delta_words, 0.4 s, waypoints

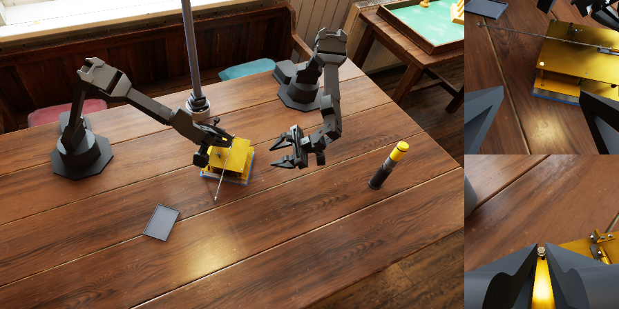R 24 915 815, 33 68 66, 91 -5 -40, 6. L 198 847 666, -74 67 1, 3 1 100, 60. Camera 1001, 6 78 62, 100 -7 0

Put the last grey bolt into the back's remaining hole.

R right 1 near 2 cw 1 close 6 L right 0 tipaway 0
